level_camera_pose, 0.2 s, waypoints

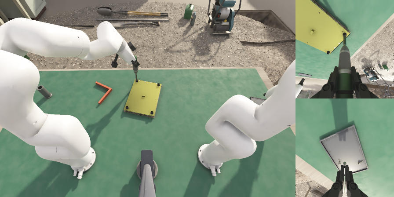R 721 727 449, 6 99 8, -80 0 60, 2. L -78 593 645, 41 89 21, -46 0 89, 29. Camera 795, 0 84 55, 100 0 0
R680682362506599508420500560002 L480648411541589521454500589029

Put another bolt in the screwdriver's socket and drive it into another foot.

R680682362507599508419500559000 L480650411541589521455500589000
